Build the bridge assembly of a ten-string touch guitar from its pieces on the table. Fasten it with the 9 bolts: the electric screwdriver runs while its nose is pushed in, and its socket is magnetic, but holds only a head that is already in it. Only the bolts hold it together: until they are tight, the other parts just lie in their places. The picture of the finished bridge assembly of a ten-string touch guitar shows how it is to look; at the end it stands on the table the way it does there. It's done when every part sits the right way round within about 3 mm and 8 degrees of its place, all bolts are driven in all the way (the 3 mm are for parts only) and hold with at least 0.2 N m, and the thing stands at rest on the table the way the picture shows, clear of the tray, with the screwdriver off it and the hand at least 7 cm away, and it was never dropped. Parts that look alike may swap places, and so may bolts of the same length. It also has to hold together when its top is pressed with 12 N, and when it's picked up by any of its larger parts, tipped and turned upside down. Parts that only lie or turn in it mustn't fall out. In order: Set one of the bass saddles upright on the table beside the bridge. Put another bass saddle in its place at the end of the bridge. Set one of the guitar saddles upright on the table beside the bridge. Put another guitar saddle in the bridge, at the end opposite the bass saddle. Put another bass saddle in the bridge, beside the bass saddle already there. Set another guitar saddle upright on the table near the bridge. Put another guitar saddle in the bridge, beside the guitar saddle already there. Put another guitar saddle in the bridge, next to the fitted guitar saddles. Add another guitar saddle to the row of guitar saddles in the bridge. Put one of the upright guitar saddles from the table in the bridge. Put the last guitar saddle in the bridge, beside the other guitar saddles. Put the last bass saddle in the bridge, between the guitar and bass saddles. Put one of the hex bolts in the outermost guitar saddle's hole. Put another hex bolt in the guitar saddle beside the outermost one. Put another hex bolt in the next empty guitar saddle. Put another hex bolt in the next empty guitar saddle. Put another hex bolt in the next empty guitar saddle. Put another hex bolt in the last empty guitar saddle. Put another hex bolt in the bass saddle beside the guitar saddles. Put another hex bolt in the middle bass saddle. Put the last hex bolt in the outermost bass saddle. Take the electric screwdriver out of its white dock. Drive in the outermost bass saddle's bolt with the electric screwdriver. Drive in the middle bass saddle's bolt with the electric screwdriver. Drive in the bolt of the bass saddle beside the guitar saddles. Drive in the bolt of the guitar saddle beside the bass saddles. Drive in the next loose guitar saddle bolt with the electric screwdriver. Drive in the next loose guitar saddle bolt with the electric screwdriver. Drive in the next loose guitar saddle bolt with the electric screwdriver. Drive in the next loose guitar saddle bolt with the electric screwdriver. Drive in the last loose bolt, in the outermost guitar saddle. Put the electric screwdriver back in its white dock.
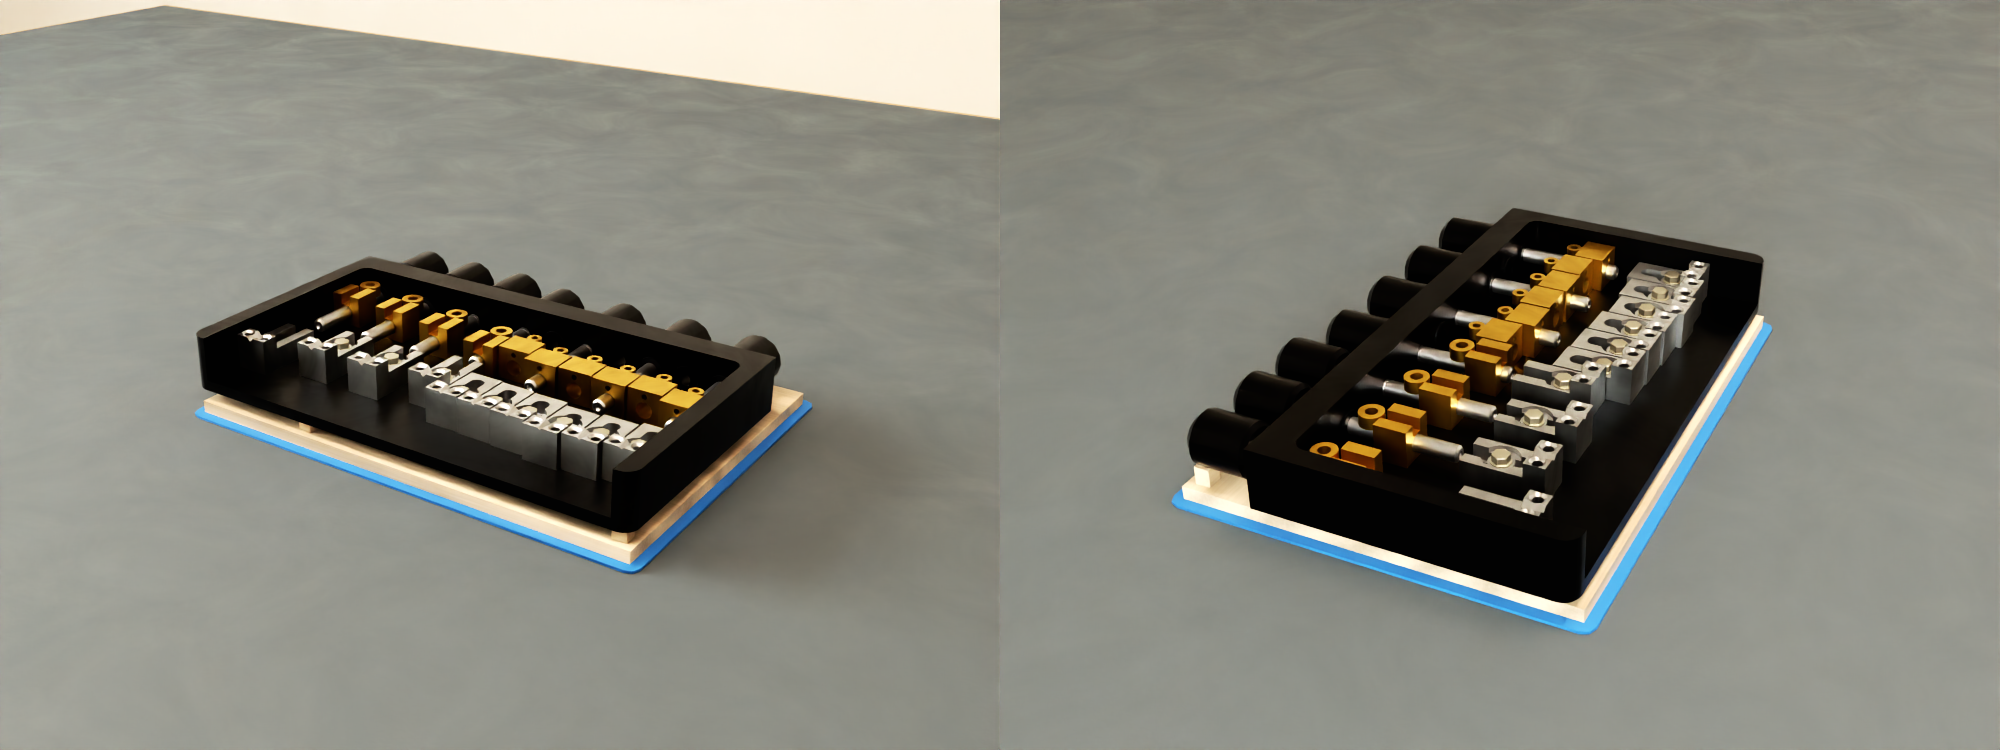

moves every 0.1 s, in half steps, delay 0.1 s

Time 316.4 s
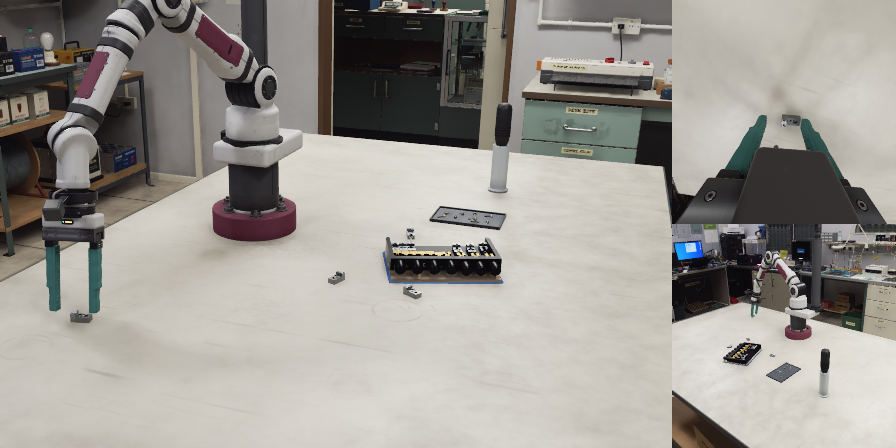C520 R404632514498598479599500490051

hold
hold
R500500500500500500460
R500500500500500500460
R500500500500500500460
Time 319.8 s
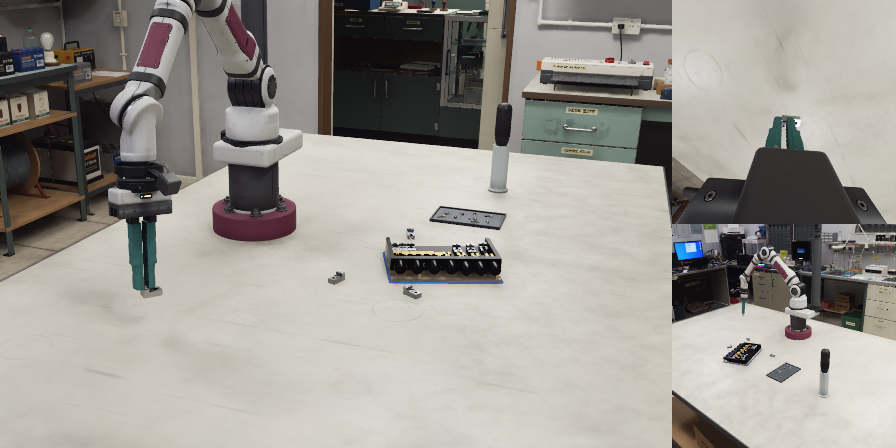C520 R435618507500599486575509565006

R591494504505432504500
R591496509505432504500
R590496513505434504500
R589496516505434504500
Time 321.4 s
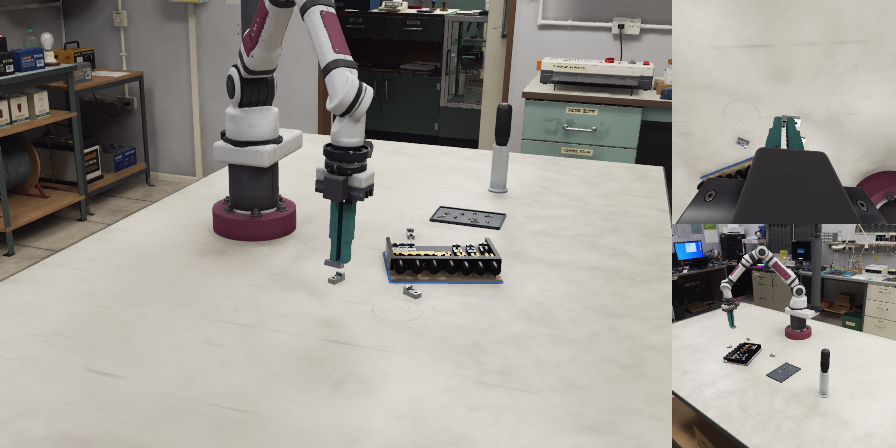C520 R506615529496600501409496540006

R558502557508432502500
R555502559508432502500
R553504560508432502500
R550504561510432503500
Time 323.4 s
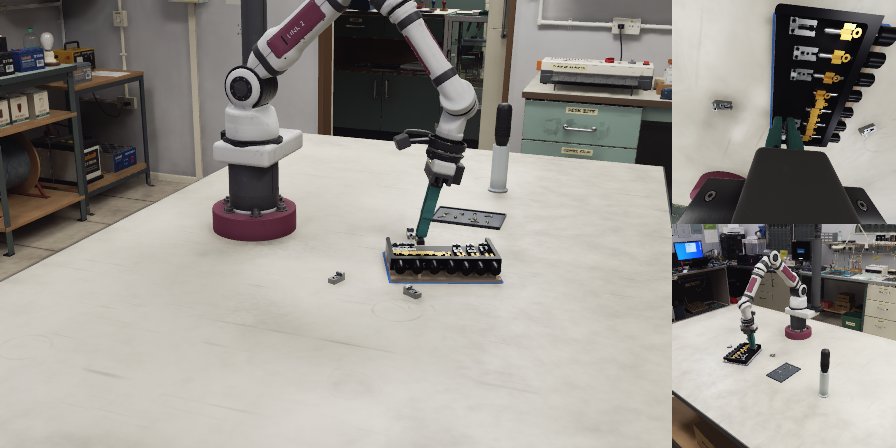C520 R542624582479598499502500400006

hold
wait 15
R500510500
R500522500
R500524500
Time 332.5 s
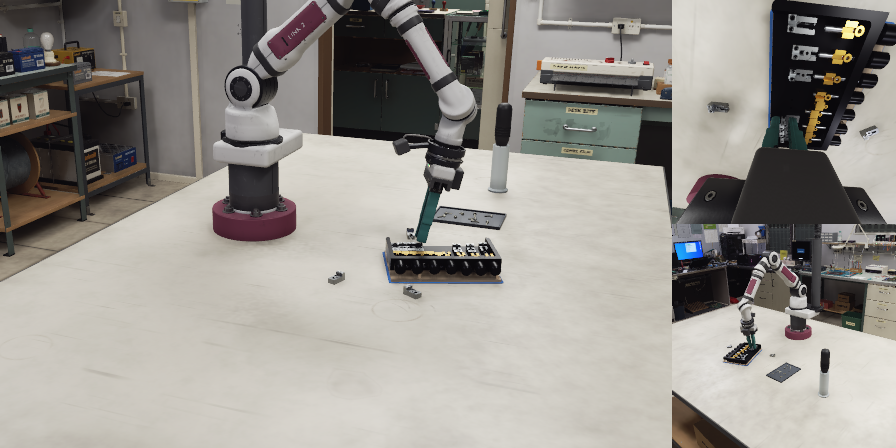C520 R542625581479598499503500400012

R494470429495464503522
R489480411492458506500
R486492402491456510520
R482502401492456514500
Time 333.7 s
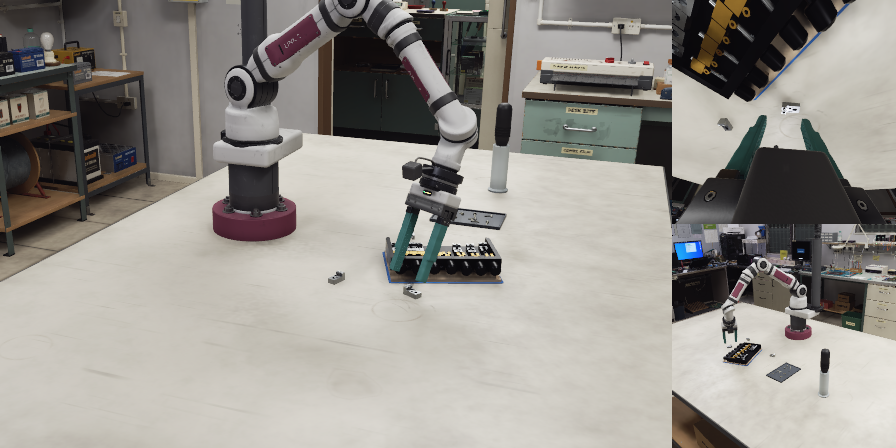C520 R533627541469592475564500423051

hold
hold
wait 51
R500504500
R500510500
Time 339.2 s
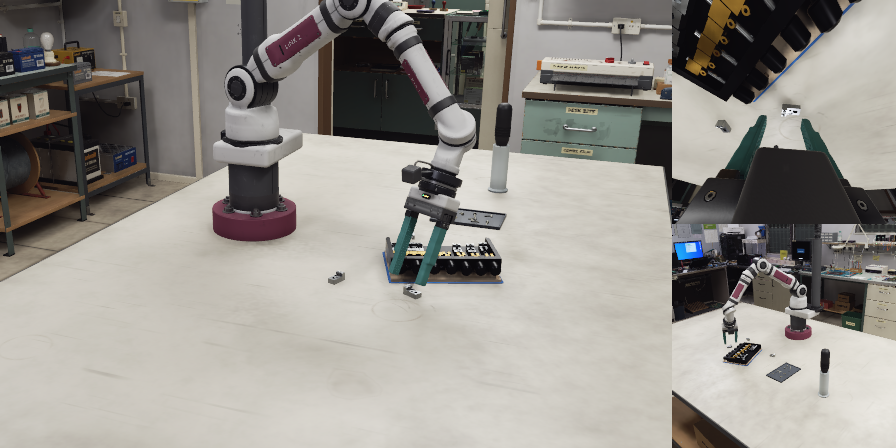C520 R532628541469591474565500424051

R500512500
R500512500
R499510502
R499508502
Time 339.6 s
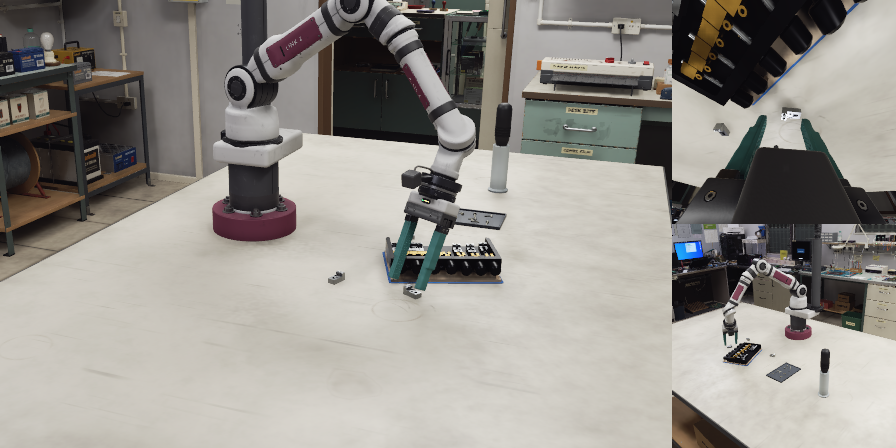C520 R532631541469591474565500424051

hold
hold
R500500500500500500460
R500500500500500500460
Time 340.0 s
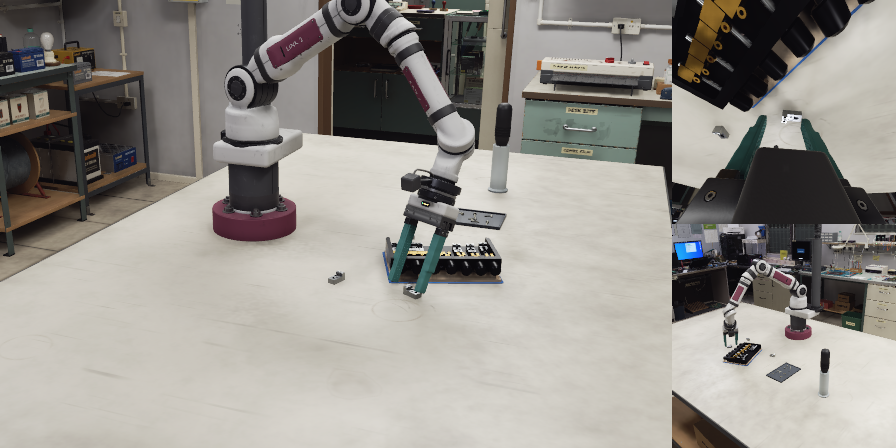C520 R532632541469591474565500424051

R500500500500500500460
R500500500500500500470
hold
hold
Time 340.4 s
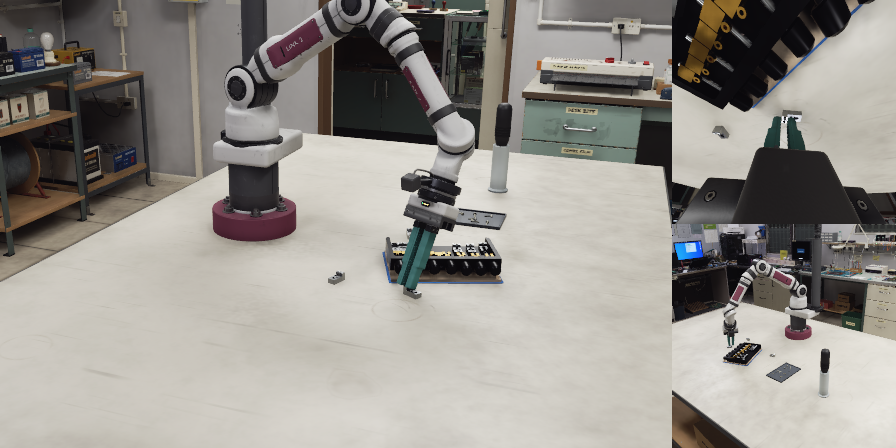C520 R532632541469591474565500424007

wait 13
R500486500
R502470501500502500500
R507454512502508499500
R515446527503514497500
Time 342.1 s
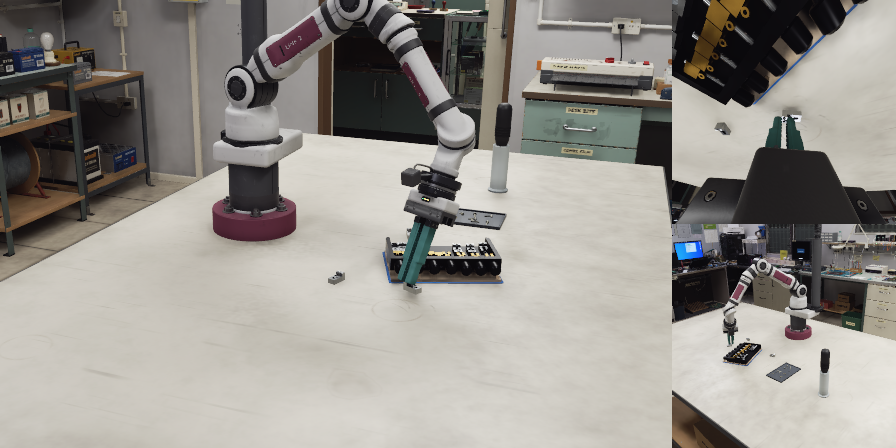C520 R532629541469591474564500423006

R523450547504524495500
R530460566504532495500
R531474578503538497500
R528486586504538499500
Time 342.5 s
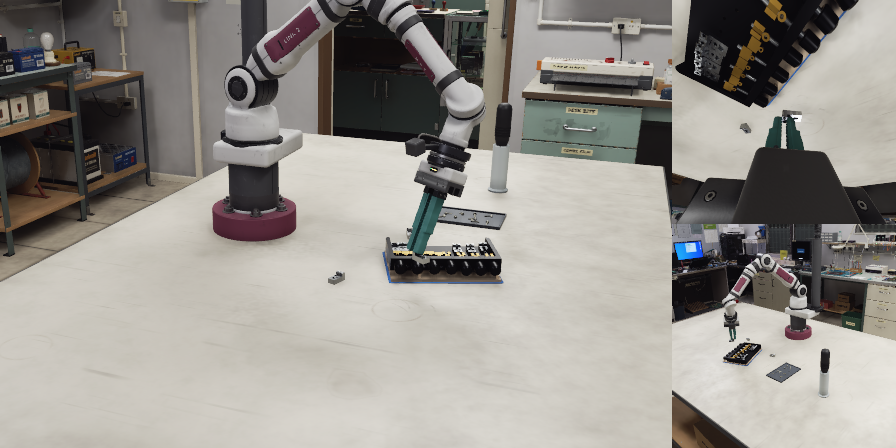C520 R537618550469593480551499414006

R523494590504540501500
R519498589503540503500
R515508582503536505500
R512516572501532504500
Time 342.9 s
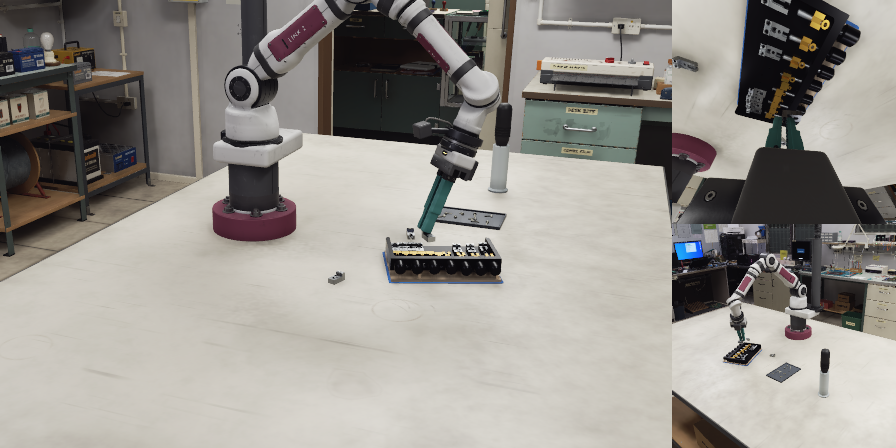C520 R542616569465593491524500403006

R508522557500528506500
R507528540500522506500
R504528522499512502500
R502524509500504500500
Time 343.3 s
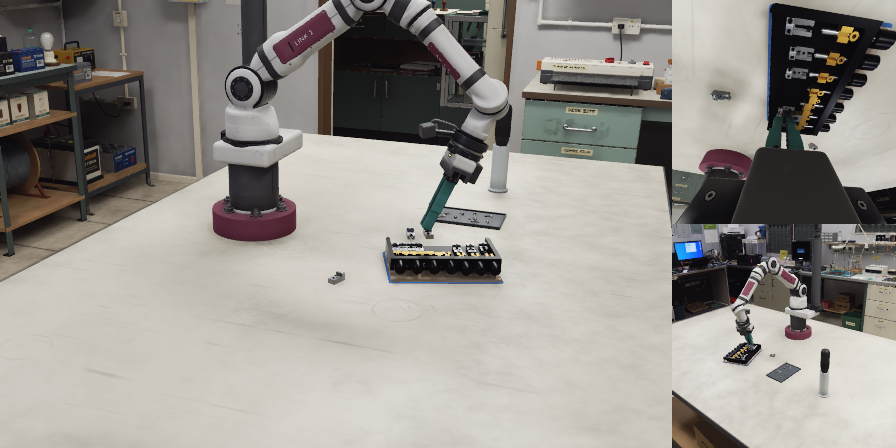C520 R544620581459591498504500400006

R499514502500502500500
hold
hold
hold
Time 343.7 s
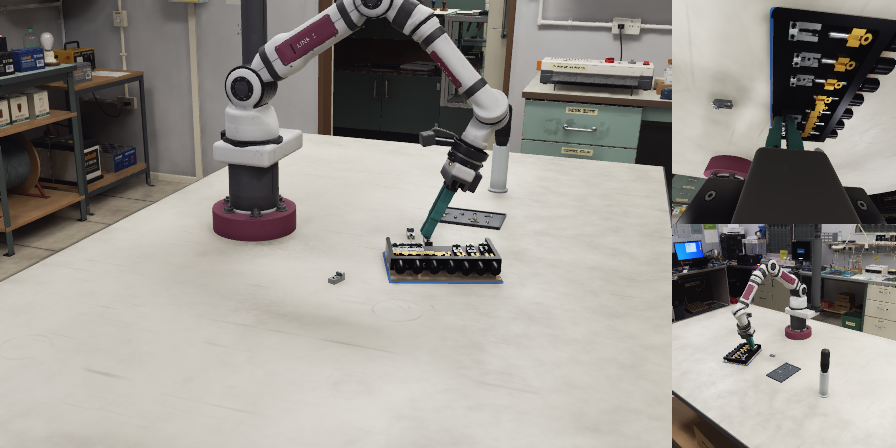C520 R544624582459591499502500400006

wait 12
R500504500
R500514500
R500524500
R502520501
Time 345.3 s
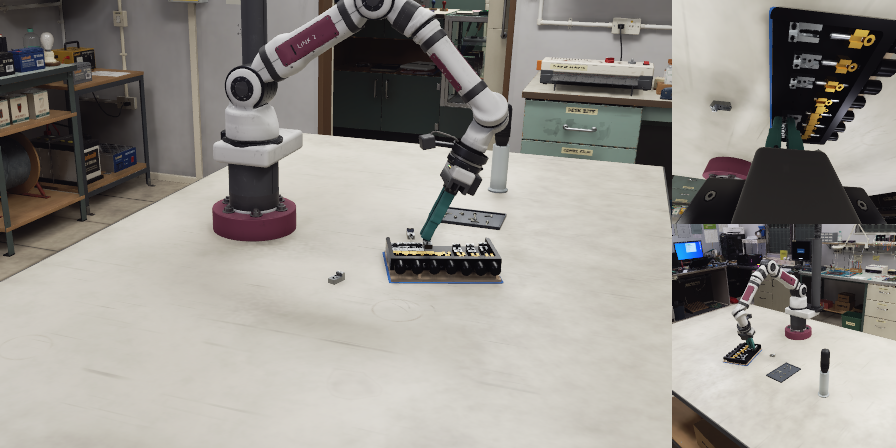C520 R544626582459591499502500400006

R502510501
R500502500
hold
hold
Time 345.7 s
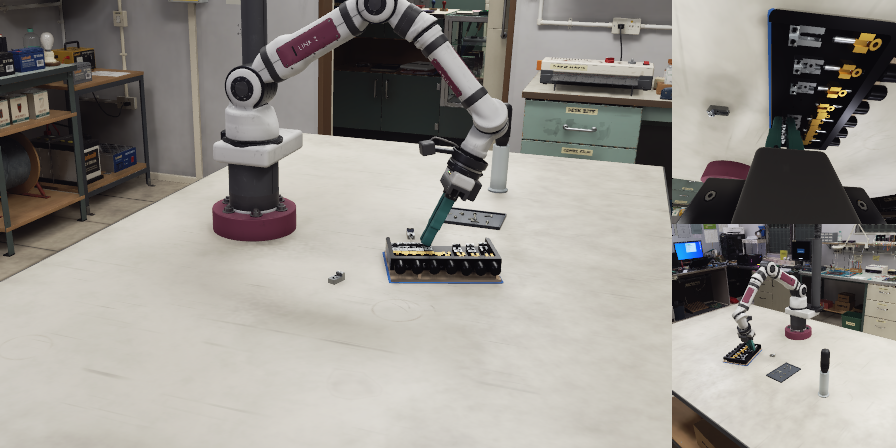C520 R544628582459591499502500400006

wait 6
R499500498
hold
R499500498
hold
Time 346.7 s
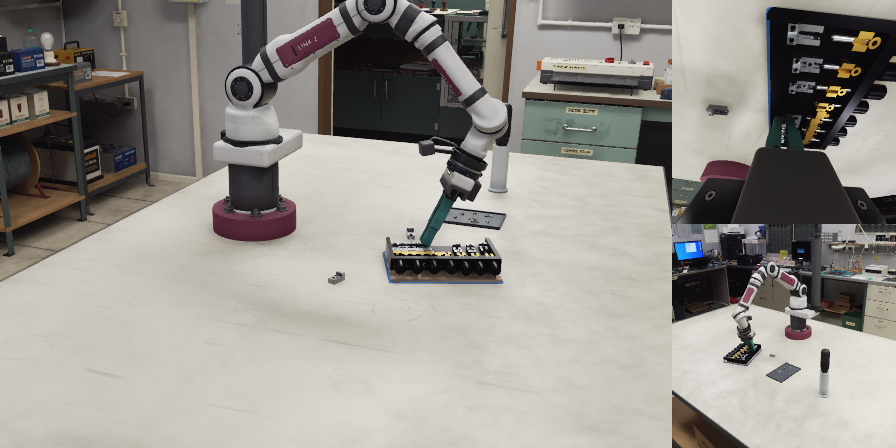C520 R544628582459591499502500400006

hold
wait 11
R500500500500500500514
R500500500500500500506
hold
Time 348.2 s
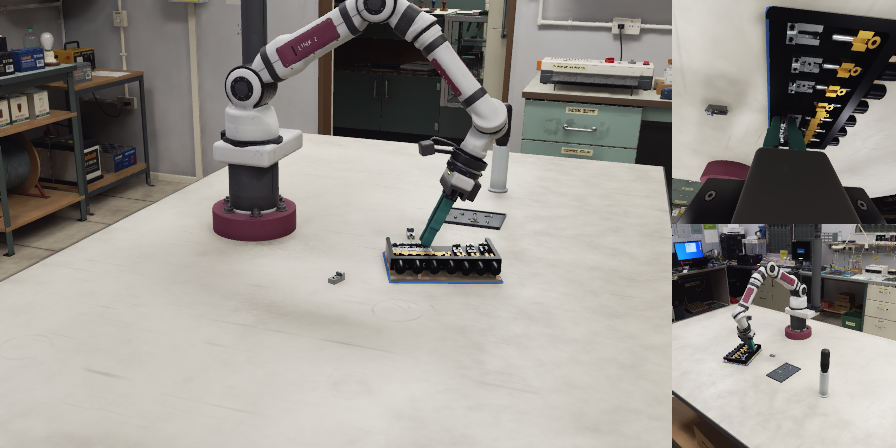C520 R544628582459591499502500400018

hold
hold
hold
R500496500
R498484499
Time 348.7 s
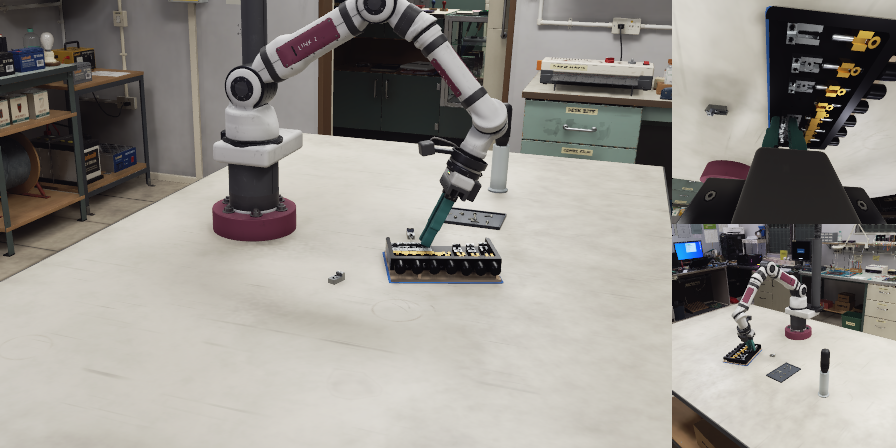C520 R544628582459591499502500400012

R494470494500504500500
R480464477500514500500
R462466459500522500516
R445474448500530500500
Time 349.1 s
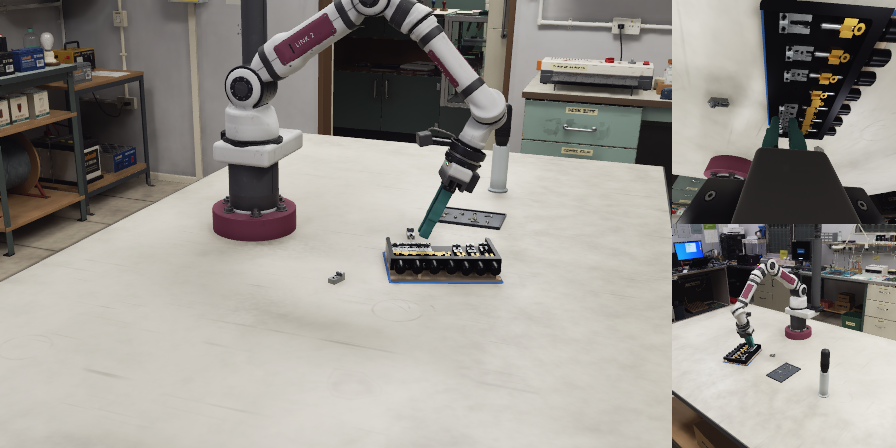C520 R542622580460591501498500400012

R433484444499536502526
R427490444499540502500
R422494447499540502508
R417502456499540502500
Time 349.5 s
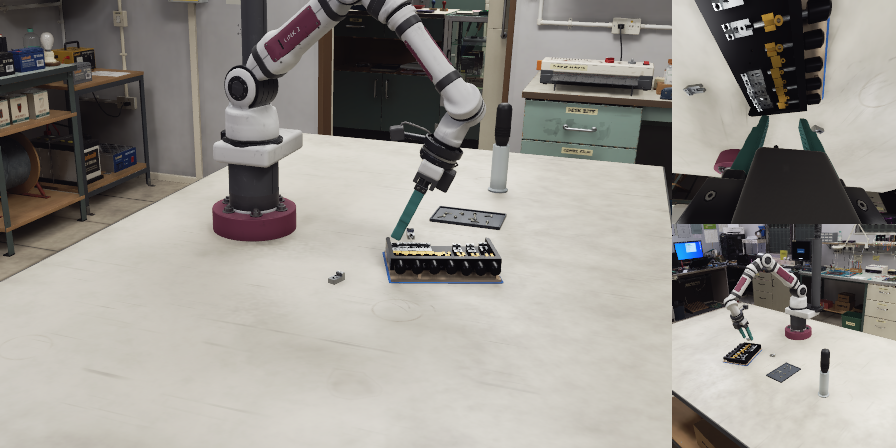C520 R529618568462592511472500404044

R417510462499538502500
R424516467499534502500
R435520472499530502500
R452528479499522502500
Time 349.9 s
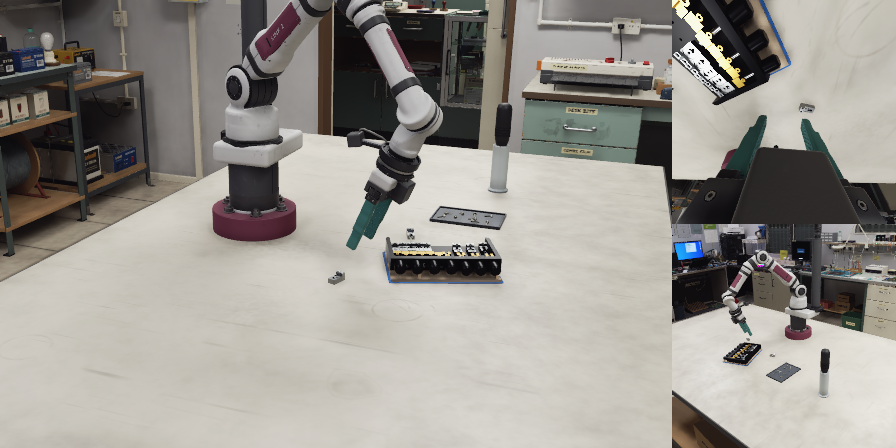C520 R512620560467592522447501415051

R469532486499516502500
R483530493
R493522496
R499512498
